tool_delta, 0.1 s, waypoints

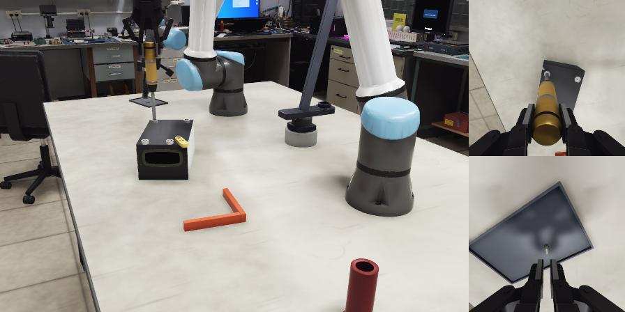R -360 421 1790, -22 97 -5, 21 0 -98, 8. L -227 166 1222, 0 100 0, 98 0 19, 30. Camera 471, 0 36 93, 100 -1 0

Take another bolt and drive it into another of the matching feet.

R502500508500500500501 L500500503500500501471
